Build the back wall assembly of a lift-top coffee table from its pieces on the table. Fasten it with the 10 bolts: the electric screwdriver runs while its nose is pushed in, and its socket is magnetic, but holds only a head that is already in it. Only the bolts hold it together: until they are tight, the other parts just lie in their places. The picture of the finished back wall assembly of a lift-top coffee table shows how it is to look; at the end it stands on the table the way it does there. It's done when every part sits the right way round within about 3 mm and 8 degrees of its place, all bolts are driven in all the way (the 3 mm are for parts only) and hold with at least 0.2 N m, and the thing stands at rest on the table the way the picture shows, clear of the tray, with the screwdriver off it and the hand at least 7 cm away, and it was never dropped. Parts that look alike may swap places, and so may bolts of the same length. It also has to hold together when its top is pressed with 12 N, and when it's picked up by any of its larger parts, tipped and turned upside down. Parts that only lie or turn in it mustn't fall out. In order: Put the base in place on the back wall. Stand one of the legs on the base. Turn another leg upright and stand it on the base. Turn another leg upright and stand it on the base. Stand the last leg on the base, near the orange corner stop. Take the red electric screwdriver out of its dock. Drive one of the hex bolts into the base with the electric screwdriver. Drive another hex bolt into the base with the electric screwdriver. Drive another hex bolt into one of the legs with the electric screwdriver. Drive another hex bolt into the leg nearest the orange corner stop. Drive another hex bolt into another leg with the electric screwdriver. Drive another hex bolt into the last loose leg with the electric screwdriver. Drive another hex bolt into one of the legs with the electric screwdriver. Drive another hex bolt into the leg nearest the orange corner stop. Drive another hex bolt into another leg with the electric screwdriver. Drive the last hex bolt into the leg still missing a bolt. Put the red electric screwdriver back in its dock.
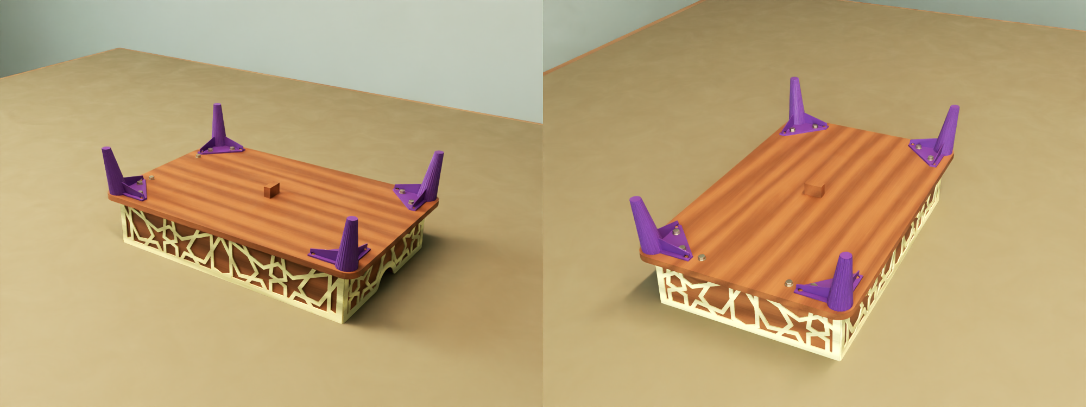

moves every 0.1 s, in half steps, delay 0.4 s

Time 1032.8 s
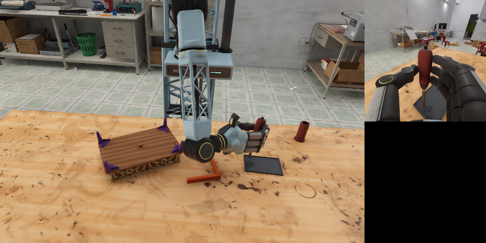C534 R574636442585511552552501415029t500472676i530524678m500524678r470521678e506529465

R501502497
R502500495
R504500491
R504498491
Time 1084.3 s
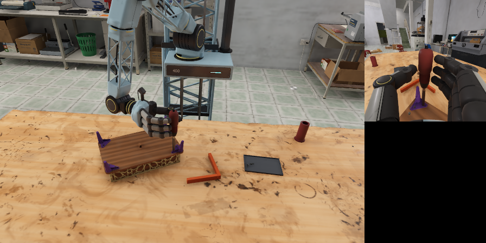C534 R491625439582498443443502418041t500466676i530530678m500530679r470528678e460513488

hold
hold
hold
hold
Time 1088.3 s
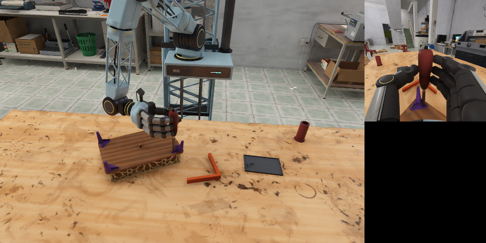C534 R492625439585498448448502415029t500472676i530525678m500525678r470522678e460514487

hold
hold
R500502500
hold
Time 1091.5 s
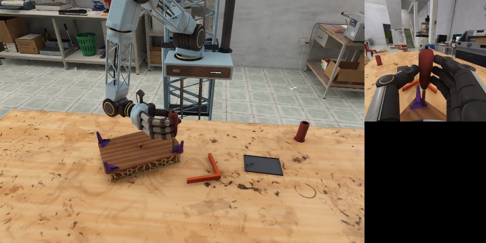C534 R492626438586498448448502414029t500473675i530525678m500525678r470522678e459515486

hold
hold
hold
hold
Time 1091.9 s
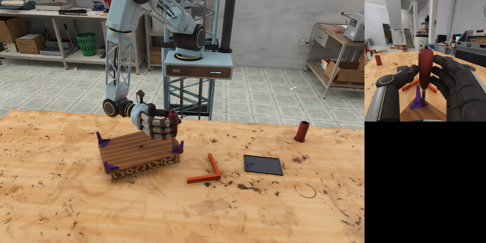C534 R492626438585498448448502415029t500473675i530525678m500525678r470522678e459516486

hold
hold
hold
hold
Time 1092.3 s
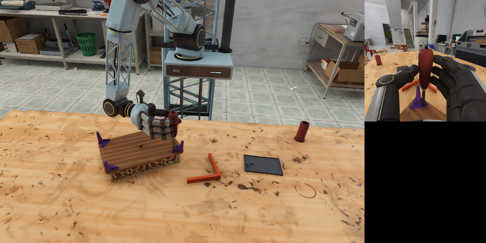C534 R492626438585498448448502415029t500473675i530525678m500525678r470522678e459516486

hold
hold
hold
hold
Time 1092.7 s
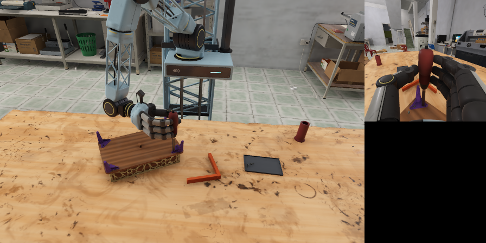C534 R492626438585498448448502415029t500473675i530525678m500525678r470522678e459516486

R500502500
R502500504495500503500
R505500509488500506500
R509500518483500511500
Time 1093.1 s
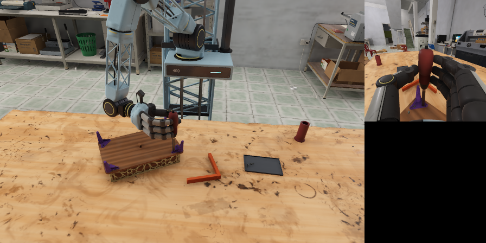C534 R492626438585498448448502415029t500473675i530525678m500525678r470522678e459516486

R512502523480500513500
R516504526476500515500e504500498
R517506527474500516500
R517508527473500517500i500485495
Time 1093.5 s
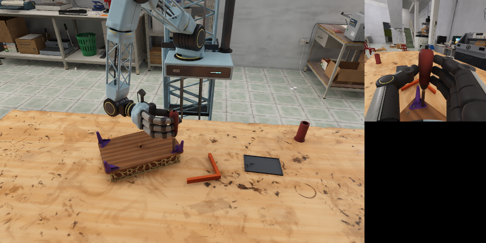C534 R492626440586497448448496415029t500473675i530525678m500525678r470522678e459515486

R515510528474500516500
R513510525477498512500
R510510519482498509500
R507508514489500508500
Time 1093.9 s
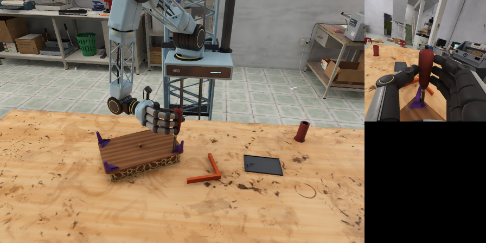C534 R496626445586497448449477417029t500473675i530526678m500525678r470522678e460515487

R504506507
R502500504
R499496503
R500490504
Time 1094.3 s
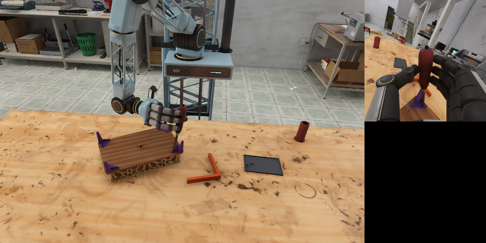C534 R498628450586497449452462421029t500473675i530525678m500525678r470522678e458516486

R504482507
R505478509
R505478509e513484507
R503486505
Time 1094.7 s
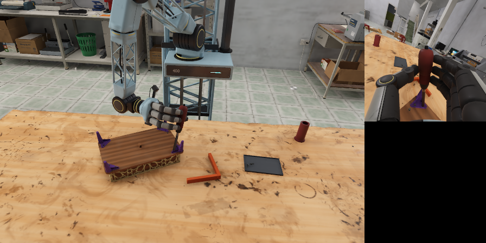C534 R499628450586497449452460422029t500473676i530525678m500525678r470522678e458515487

R503492501
hold
Rt500521492
hold
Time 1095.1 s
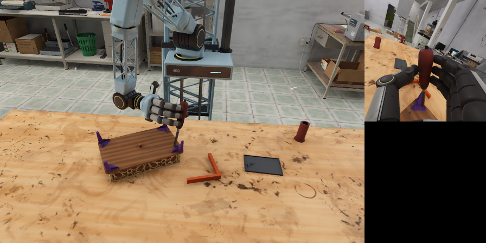C534 R499624452586497449452460422029t500473676i530525678m500525678r470522678e460512489

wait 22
Rr500490497
hold
hold
hold
hold
Ri500485495
hold
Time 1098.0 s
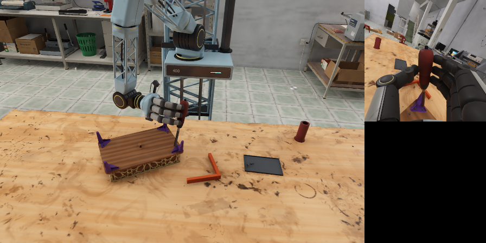C534 R500623452586497449452460422029t500473675i530525678m500525678r470522678e461511489

Rt500521493
hold
hold
hold
Rt500522492
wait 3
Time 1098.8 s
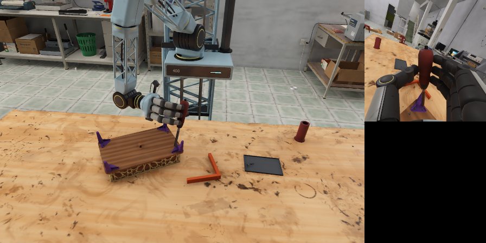C534 R500623452586497449452460422029t500472676i530525678m500525678r470522678e461511489

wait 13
R501498502
R501490502
R502480504
R500462500504500495500
R497446495515502490500
R486446482528506481500
R478464471542508473500
R474502468541508474500
R480536474530506480500e490534476
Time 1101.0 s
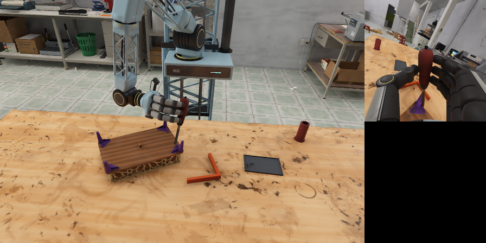C534 R500619452586497449452462421029t500472676i530525678m500524678r470522678e462508491

R489546488517504489500
R497536495
R500516500
R501506502500500500500
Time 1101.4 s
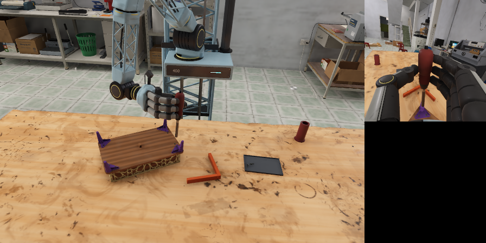C534 R496613447583498445445490417029t500472676i530525678m500525678r470522678e464502495

hold
hold
hold
hold
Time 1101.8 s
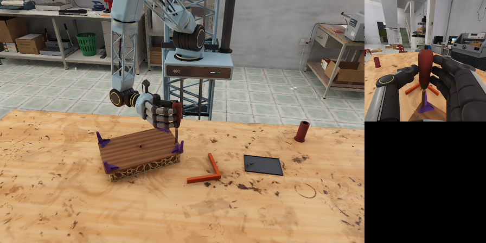C534 R495620446582498443443499418029t500472676i530525678m500525678r470522678e461509491

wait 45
R500500500
hold
R500504500
R500506500
R499508498
R499510498502500499500
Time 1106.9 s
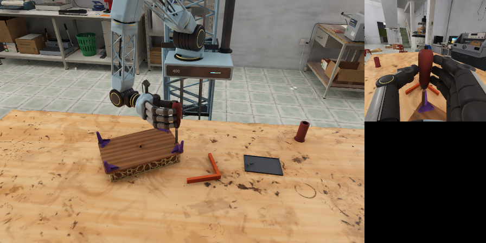C534 R495620446582498443443499418029t500472676i530525678m500525678r470522678e461509491

R498510501
R498510501
R498508501
R500508500
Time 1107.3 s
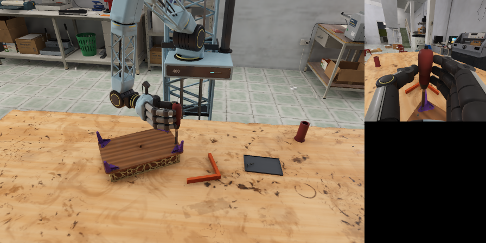C534 R495621445582498443443499418029t500472676i530525678m500525678r470522678e461510490

R500506500
R500504500
R500504500
hold
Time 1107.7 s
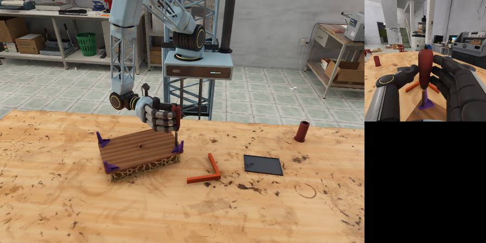C534 R494624445582498443443500418029t500472676i530525678m500525678r470522678e460512489

R500500500
hold
hold
hold
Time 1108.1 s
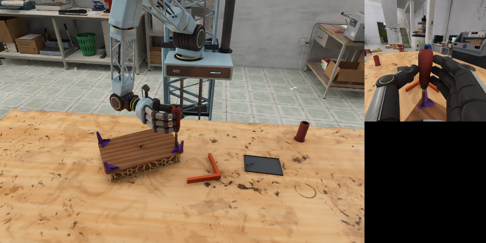C534 R494625445582498443443500418029t500472676i530525678m500525678r470522678e459513488

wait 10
R500504500
hold
R500506500
R500504500501500502500
hold
Rm500486495
R501504502
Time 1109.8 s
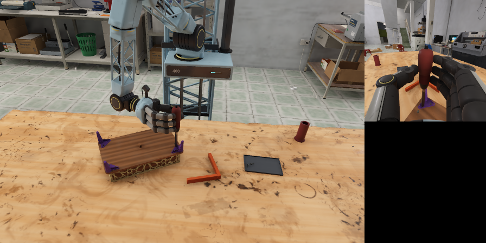C534 R494625445582498443443500418029t500472676i530525678m500525678r470522678e459513488

hold
R500504500
Rm500487496
hold
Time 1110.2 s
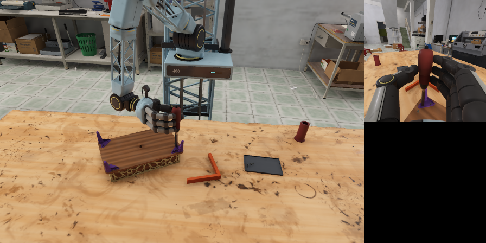C534 R494625445582498443443500418029t500472676i530525678m500524678r470522678e459513488

hold
R500504500
hold
hold
